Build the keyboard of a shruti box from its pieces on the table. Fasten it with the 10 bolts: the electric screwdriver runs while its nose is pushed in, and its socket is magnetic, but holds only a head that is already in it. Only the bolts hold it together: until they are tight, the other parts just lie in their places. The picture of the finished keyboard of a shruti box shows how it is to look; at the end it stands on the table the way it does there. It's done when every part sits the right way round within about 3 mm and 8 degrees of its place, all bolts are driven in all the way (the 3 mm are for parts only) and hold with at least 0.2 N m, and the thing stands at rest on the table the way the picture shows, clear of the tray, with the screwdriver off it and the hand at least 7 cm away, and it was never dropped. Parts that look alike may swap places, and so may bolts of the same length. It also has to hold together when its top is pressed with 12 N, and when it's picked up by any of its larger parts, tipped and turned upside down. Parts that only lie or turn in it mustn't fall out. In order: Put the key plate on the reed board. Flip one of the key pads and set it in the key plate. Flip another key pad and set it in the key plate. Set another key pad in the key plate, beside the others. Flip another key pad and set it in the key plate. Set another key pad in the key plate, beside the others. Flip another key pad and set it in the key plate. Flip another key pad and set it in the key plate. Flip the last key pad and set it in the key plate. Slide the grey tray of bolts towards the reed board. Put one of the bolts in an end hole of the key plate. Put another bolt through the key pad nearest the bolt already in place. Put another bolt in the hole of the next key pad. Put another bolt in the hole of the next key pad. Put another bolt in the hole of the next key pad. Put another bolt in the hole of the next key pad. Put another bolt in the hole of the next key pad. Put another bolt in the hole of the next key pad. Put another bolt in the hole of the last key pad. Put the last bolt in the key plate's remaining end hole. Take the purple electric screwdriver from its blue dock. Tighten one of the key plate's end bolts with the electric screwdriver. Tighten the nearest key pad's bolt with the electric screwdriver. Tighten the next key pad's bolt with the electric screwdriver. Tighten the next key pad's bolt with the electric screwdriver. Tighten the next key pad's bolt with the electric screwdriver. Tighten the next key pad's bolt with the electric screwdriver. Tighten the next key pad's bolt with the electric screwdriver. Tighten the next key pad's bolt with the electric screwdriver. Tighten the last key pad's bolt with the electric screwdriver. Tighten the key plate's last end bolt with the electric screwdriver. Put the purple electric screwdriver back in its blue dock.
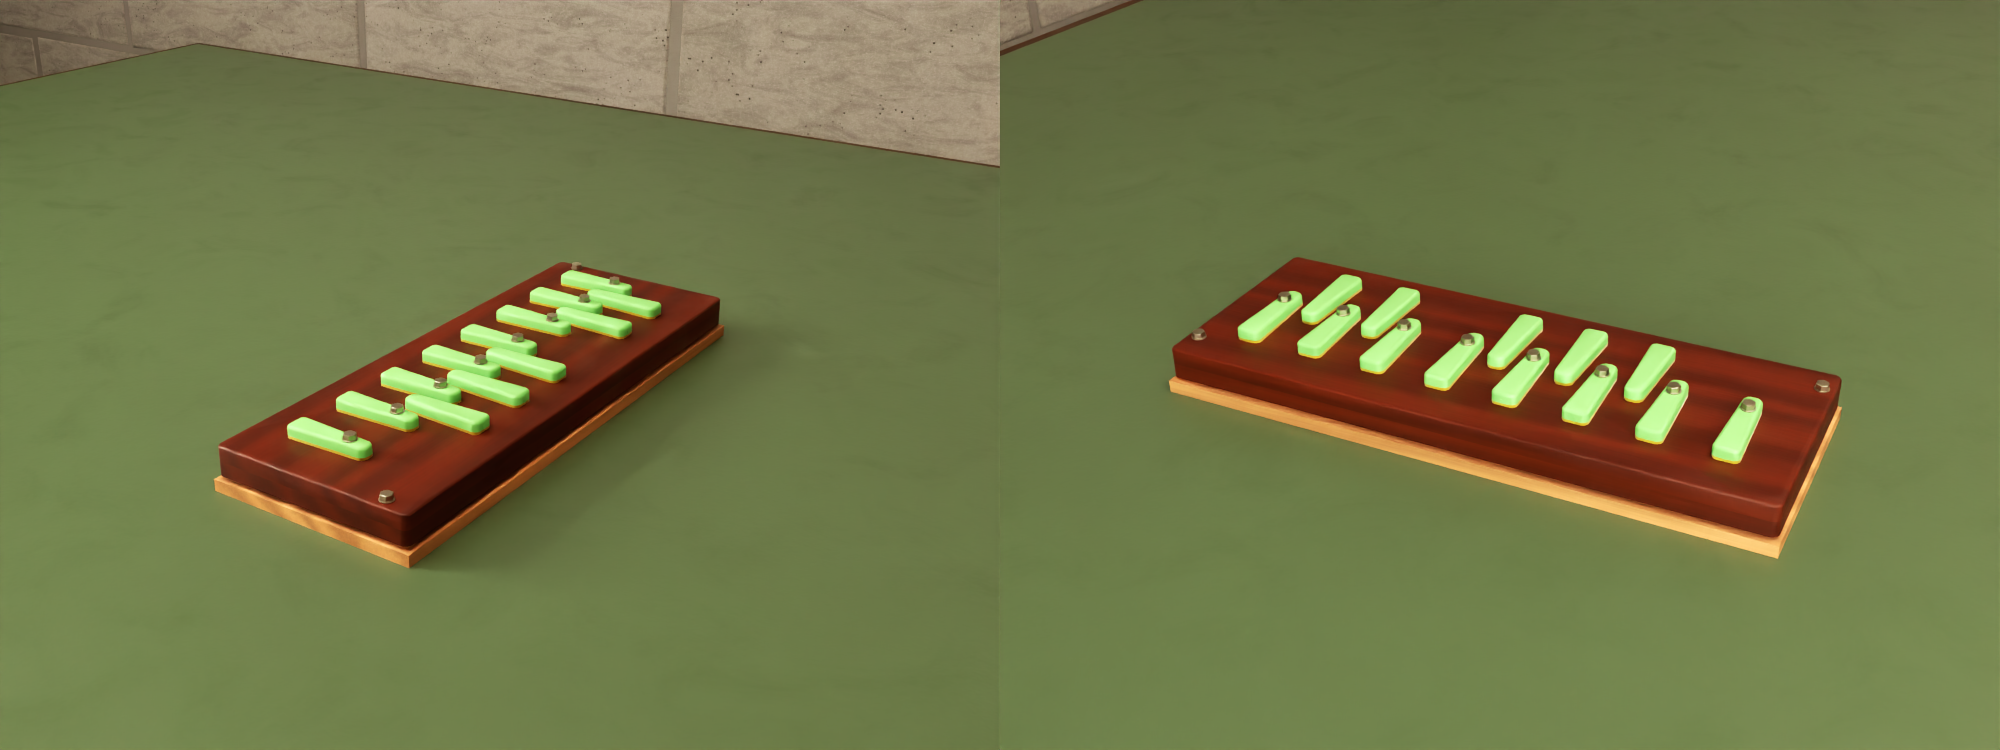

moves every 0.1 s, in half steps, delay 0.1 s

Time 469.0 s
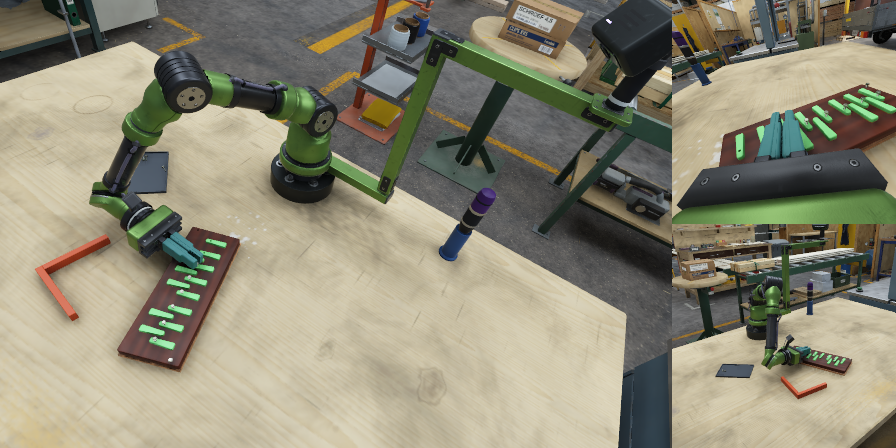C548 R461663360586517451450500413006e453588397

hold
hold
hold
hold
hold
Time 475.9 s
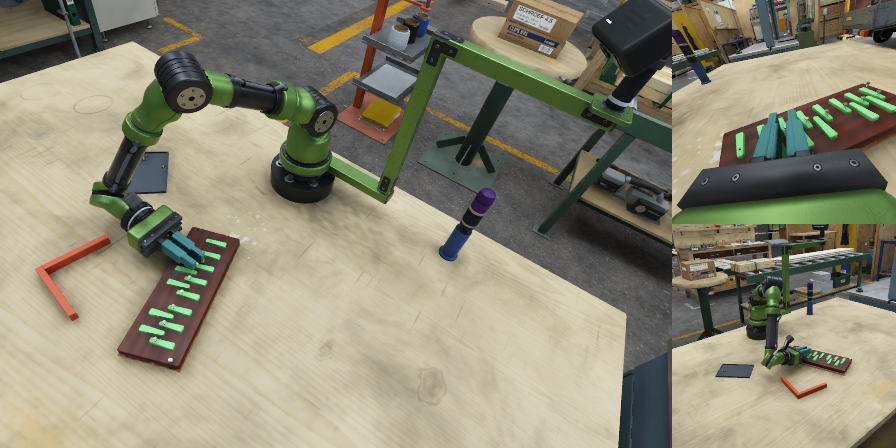C548 R461663360585518451450500413013e454587397

R483480523513508521500
R470480539522512535500
R457484556532518545500
R447488569538522552500
R442492579543524554500e578440496
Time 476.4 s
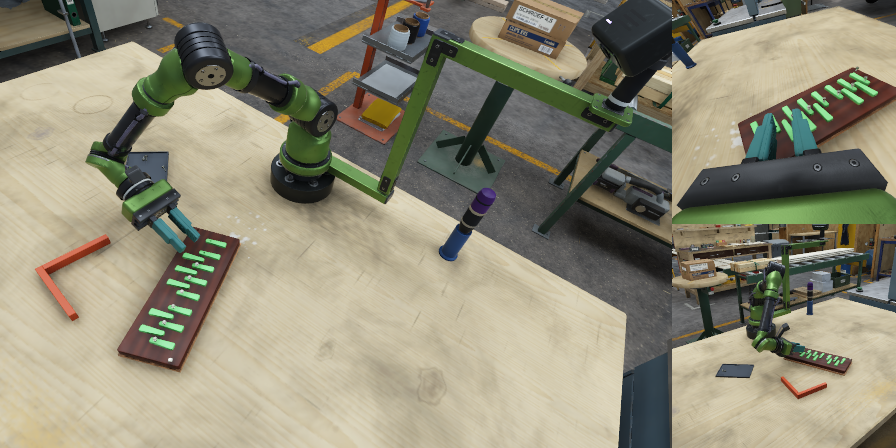C548 R453658371569552449440501420025e469570397

R438496585544524550500
R434502591546526546500
R432506597546528542500
R435506601544528534500e531502477
R439506601541528528500
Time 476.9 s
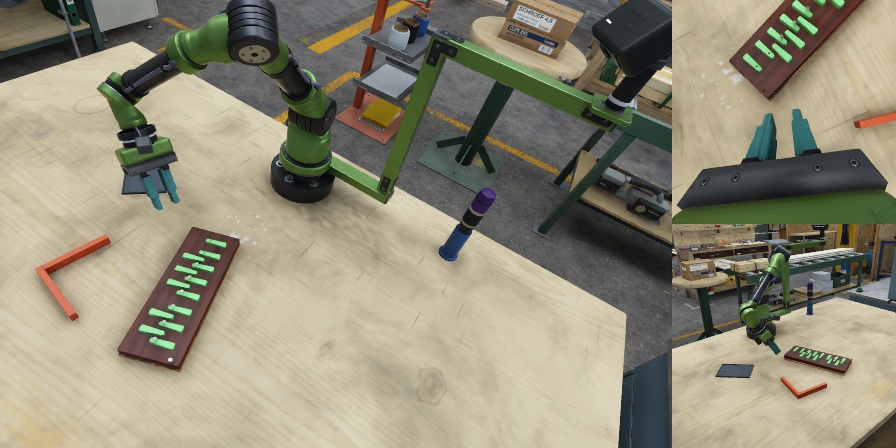C548 R435657395525591468421500438025e483563394

R440506599537528524500
R440506597533528519500
R442510597527528513500
R444516593522528509500e447544486
R450524584516526505500
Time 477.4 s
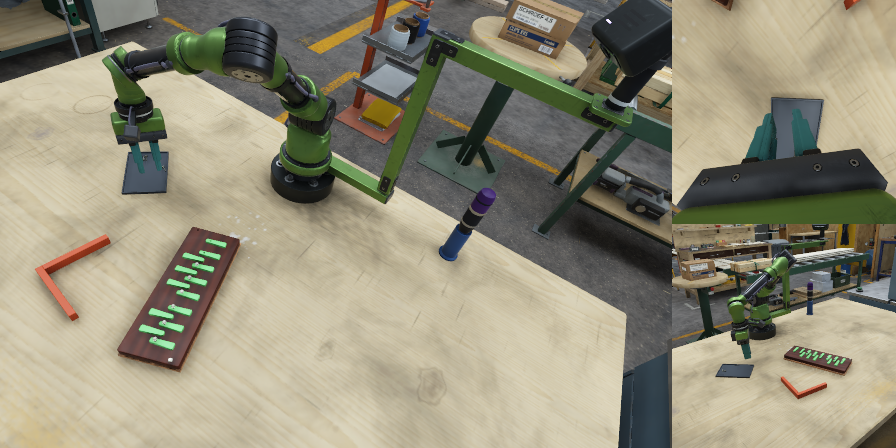C548 R420659420504600492409500459025e480568390

R455530572510522504500
R468530552506516502500
R481524529502508502500
R493516512500504502500
R498508504
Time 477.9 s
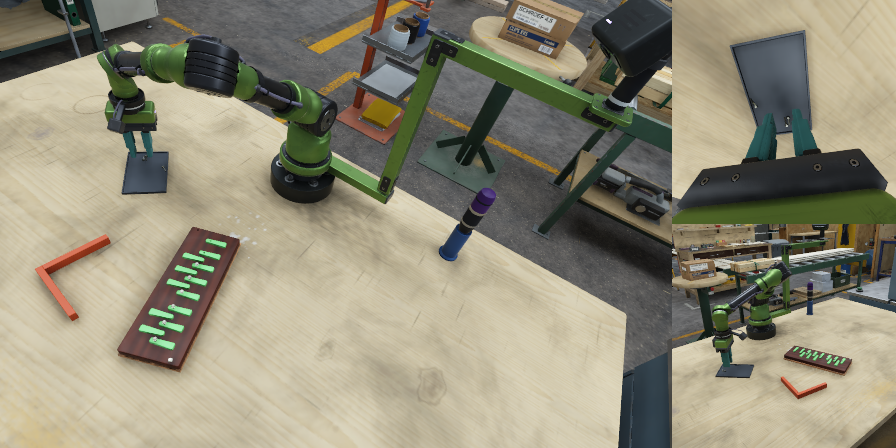C548 R410666437500600500403500477025e465578392

hold
hold
hold
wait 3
Re501484514
Re502460536
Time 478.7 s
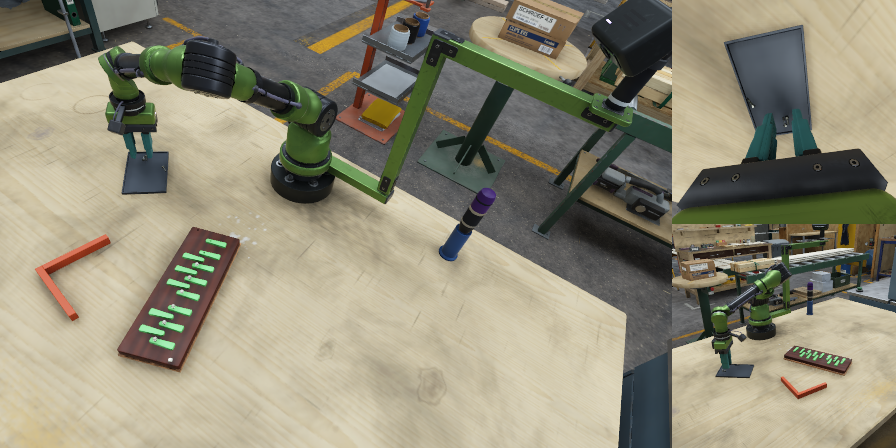C548 R410666437500600500403500477025e465578391

Re502450550
R500500500e503450556
Re503456556
Re503462556
Re501468556
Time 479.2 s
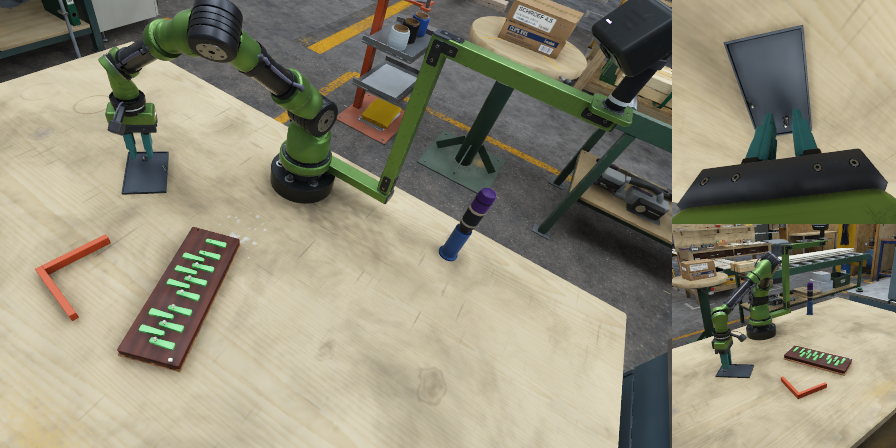C548 R410667437500600500403500477025e466566404

Re500472554
Re500478552
Re500480550
Re500486544
hold
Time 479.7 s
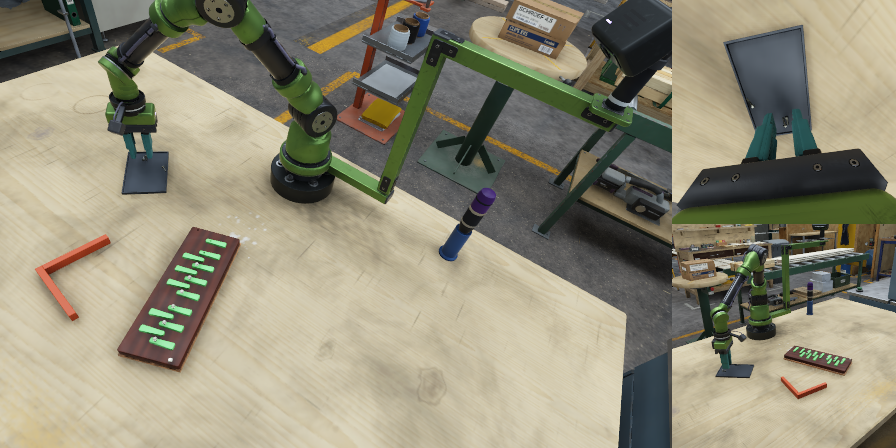C548 R410667437500600500403500477025e467559419

hold
hold
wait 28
R498500500500498500500
R498500500500496500500
R500500500500486500500
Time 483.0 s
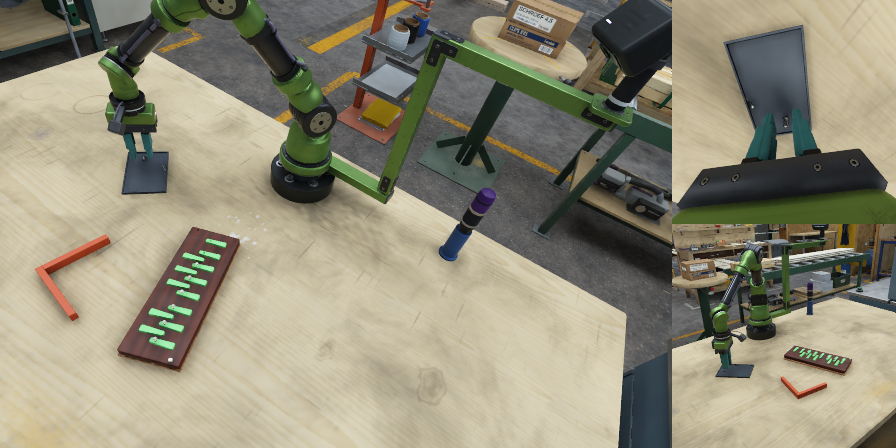C548 R410667437500600500403500476025e466558422

R504500500500472500500
R506500502502454500500
R506500502502440500500
R506500500500432498500
R508500500500428500500
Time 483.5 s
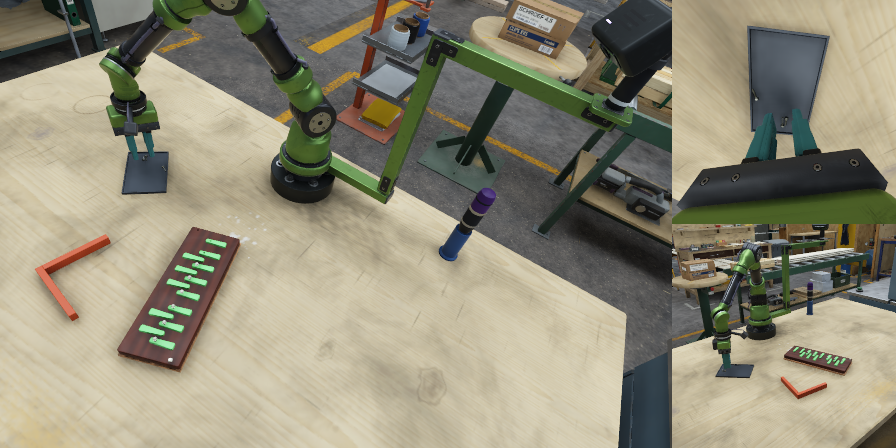C548 R411667437500600501420500440025e467557425

R508498500500428500500
R506498500500428500500
R506500500500428500500
R506500502500428500500
R506500502500428500500
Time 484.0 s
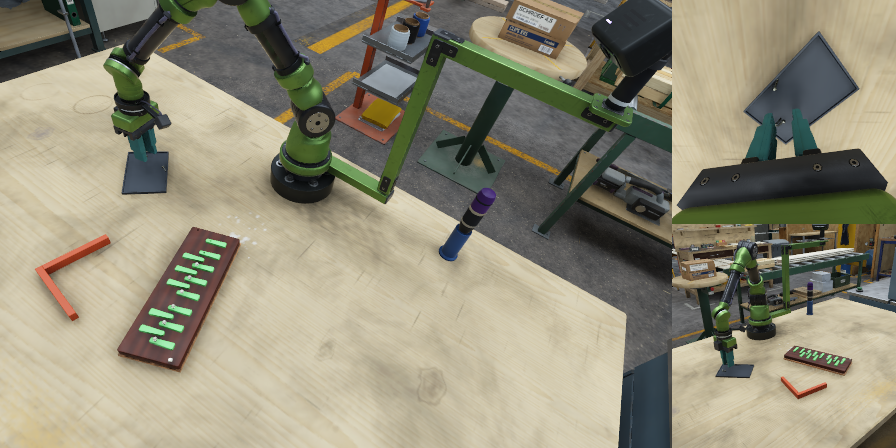C548 R413666437500600500477500403025e469555431

R508500500500428500500
R508498500500428500500
R508498500500430500500
R508500500500430500500
R508500498500428500500
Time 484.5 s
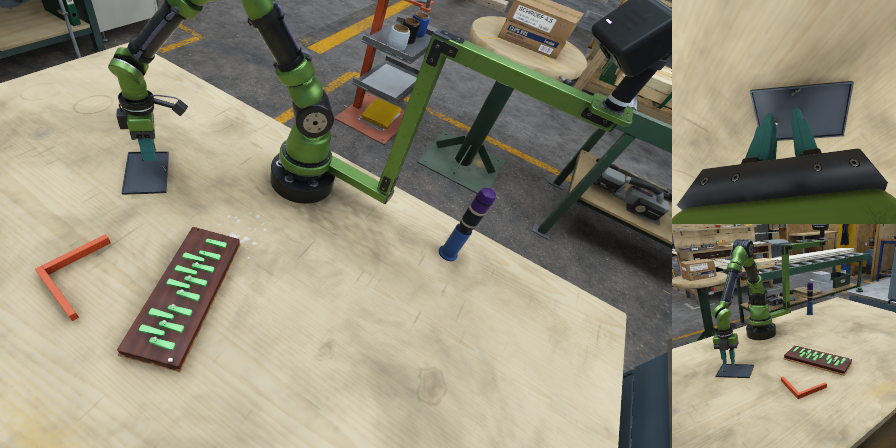C548 R415666437499600500544500410025e470553436

R508500498500428500500
R508500500502428500500
R508500502502428500500e504498502
R508498502500428500500e504498496
R508498500500428500500e506498494
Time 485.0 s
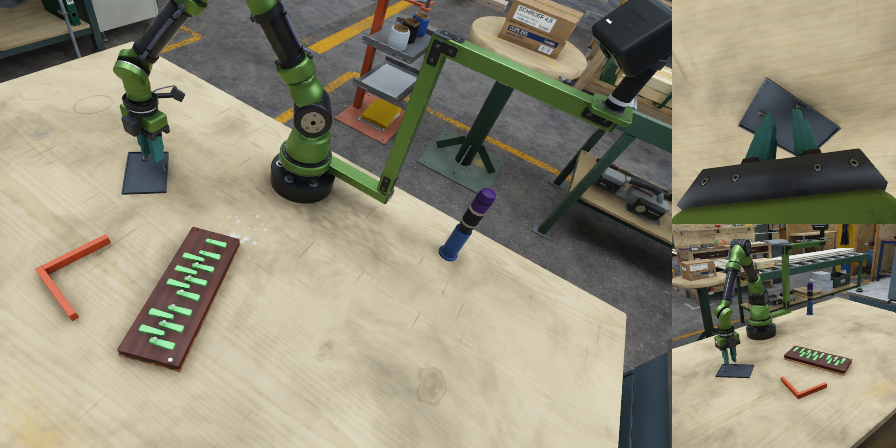C548 R417666437500600500588501453025e471553438

R508500500500428500500
R508500500500428498500e504498500
R506500500500428500500
R506500500500428500500e504498502
R508500500500432500500
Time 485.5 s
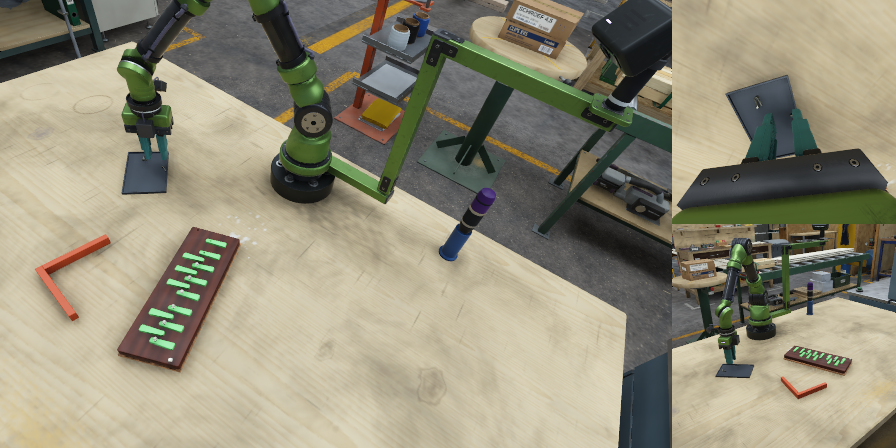C548 R419666437500600500598500520025e472552438

R506500498500444500500e504498500
R504500500500456500500
R502500500500474500500
R500500500500490500500
R500500500500496500500
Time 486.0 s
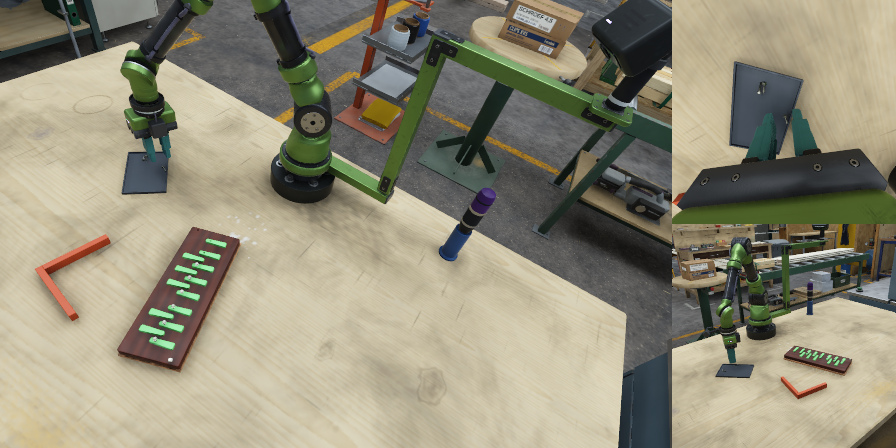C548 R420666436500600500578500562025e473552438

R500500500
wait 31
R500500500500500500497
hold
R500504500
R502512498
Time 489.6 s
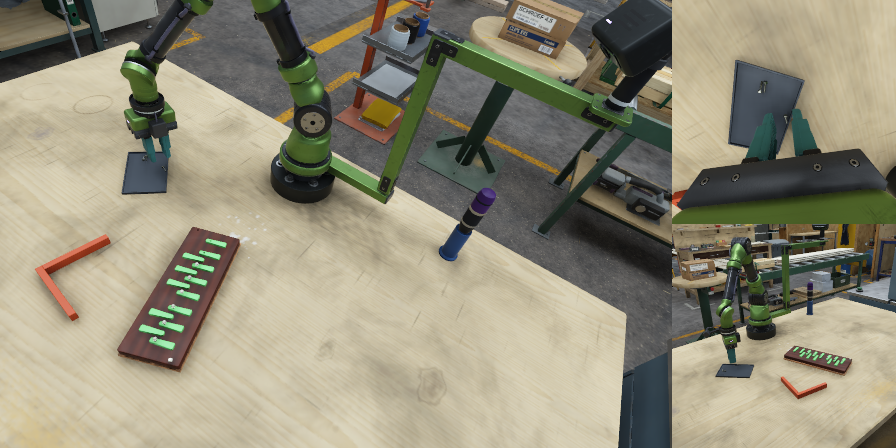C548 R420666436500600500577500564025e473552438

R502520498500500500497
R502522498
R500522500500500500497
R500518500e488508491
R500514500500500500497
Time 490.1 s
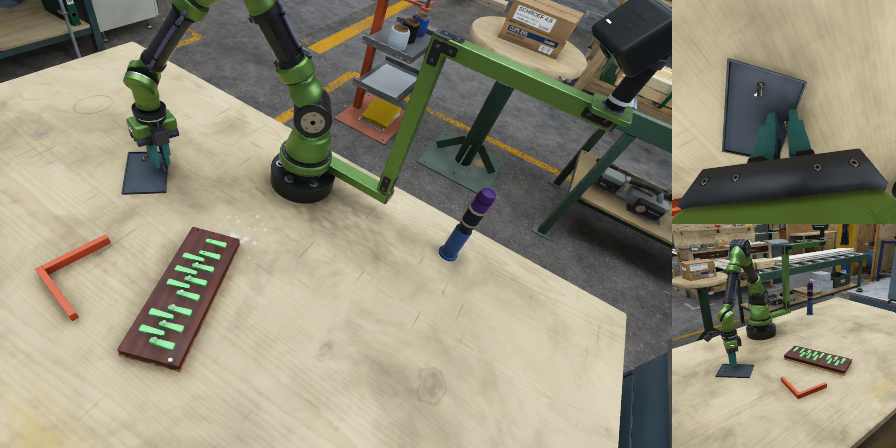C548 R420672436500600500577500564016e470553438

R502508500
R500504502500500500497
hold
R498502500500500500497
hold
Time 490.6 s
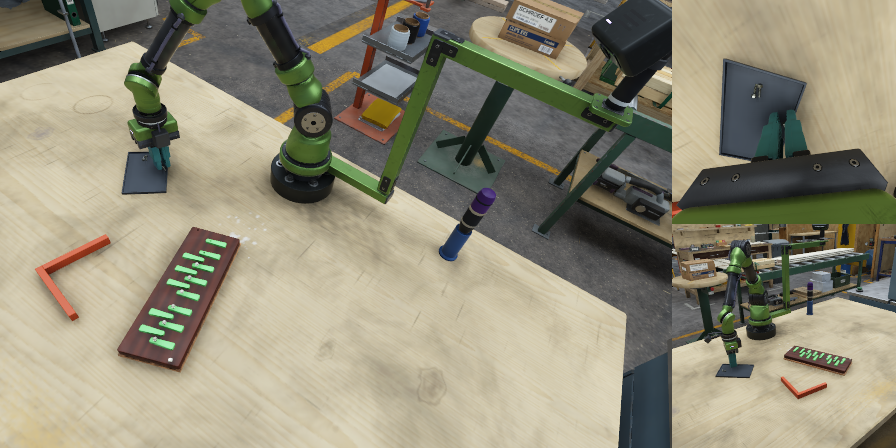C548 R421673436501600500577499563006e469554437

R498504498500500502497
hold
hold
R502504500500500500507
hold
